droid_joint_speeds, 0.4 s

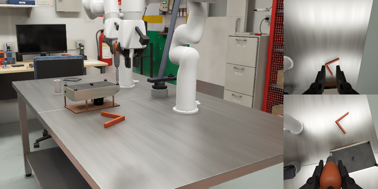R joints -51 34 118 124 -30 57 -1, 314 73 298, 5 33 -94, 98 -17 -1, 34. L joints 5 -15 -23 121 -6 73 -106, 441 481 290, 0 0 -100, 100 0 0, 25. Camera 983 1499 439, -48 -84 -23, -87 50 0

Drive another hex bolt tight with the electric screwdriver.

[-0.01, 0.00, 0.00, 0.03, -0.01, -0.02, 0.01, 1.00, 0.00, 0.00, 0.00, 0.00, 0.00, 0.00, 0.00, 0.72]
